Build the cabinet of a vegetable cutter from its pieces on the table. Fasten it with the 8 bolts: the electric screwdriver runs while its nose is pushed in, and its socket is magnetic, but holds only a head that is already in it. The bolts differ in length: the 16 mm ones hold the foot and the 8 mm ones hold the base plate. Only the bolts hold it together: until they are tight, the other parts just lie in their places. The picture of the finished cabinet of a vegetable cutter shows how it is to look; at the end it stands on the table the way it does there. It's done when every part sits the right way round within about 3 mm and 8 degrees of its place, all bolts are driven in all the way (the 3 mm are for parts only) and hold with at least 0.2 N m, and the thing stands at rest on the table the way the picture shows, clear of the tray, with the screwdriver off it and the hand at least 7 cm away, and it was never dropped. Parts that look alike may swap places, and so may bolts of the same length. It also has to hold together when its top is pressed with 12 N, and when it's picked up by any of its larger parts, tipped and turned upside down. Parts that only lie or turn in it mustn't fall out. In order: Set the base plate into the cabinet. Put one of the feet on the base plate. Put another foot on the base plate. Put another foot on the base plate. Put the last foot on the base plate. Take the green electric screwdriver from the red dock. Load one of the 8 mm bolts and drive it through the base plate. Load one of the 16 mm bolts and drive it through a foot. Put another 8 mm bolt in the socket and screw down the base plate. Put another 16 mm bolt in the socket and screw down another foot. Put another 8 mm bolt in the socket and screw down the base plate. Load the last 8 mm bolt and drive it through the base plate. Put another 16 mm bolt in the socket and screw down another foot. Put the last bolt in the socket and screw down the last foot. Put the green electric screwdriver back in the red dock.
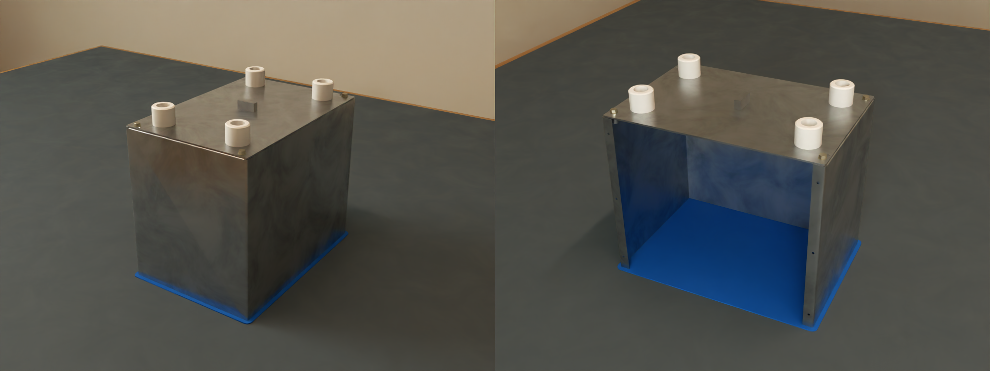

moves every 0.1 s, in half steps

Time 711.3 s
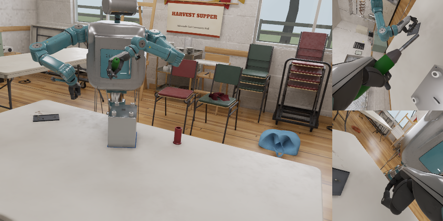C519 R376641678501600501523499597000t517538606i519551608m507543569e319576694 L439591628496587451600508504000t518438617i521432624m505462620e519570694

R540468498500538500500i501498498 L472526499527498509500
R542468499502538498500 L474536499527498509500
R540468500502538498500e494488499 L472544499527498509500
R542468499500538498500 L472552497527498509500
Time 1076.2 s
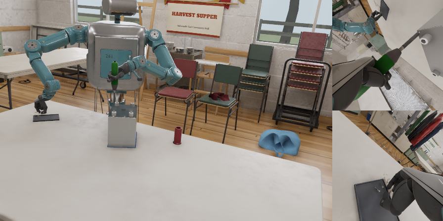C519 R321669682501600500418500557003t518534607i518560608m507544574e306576708 L438594630492518402598485489000t519438617i522432624m505462620e518603715

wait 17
Lt503484490
hold
hold
Lt504484490
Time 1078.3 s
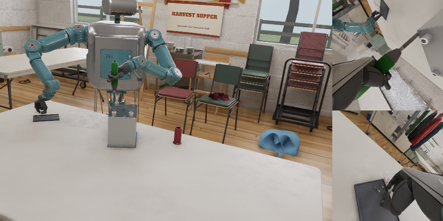C519 R321669682501600500418500557003t518534607i518560608m507544574e306576708 L438594630492518402598484489000t518438617i522432624m505462620e518603715

hold
hold
hold
L498500500
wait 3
L500500500
hold
Lm501505497
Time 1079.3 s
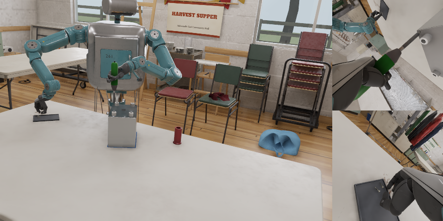C519 R321669682501600500418500557003t518534607i518560608m507544574e306576708 L438595630492518402598485489000t518438617i522432624m505462620e518604715

hold
hold
L500498502m500504498
L500500502m500503498
L498500502
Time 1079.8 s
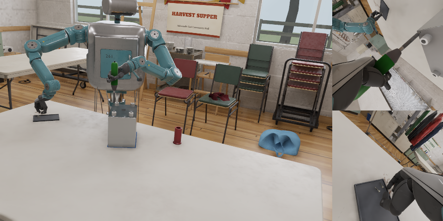C519 R321669682501600500418500557003t518534607i518560608m507544574e306576708 L438595630492518402598484489000t518438617i522432624m505462620e518604715

Lm500504497
L498500500
L500498498
L500500496m500504498
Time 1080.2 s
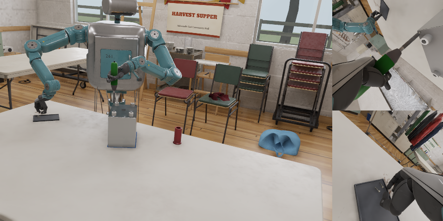C519 R321669682501600500418500557003t518534607i518560608m507544574e306576708 L438595630492518402598484489000t518438617i522432624m505462619e518604715

L502498498
L504498502
hold
L500498504
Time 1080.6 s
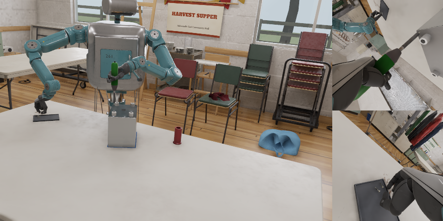C519 R321669682501600500418500557003t518534607i518560608m507544574e306576708 L438595629492518402598484489000t518437617i522432624m505462619e518603715

L498498504
L496498502
L496498500
L496500498
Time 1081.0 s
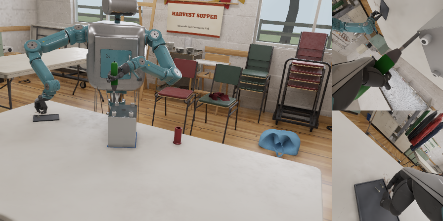C519 R321669682501600500418500557003t518534607i518560608m507544574e306576708 L438595630492518402598484489000t518438617i522432624m505462619e518604715

L500500496
L502500498
hold
hold
hold
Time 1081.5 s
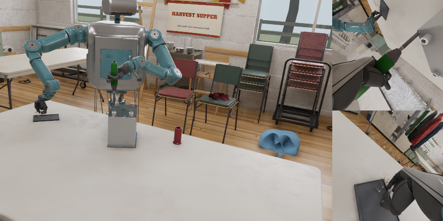C519 R321669682501600500418500557003t518534607i518560608m507544574e306576708 L438595629492518402598485489000t518437617i522432624m505462619e518603715

hold
hold
Le540450475
hold
hold
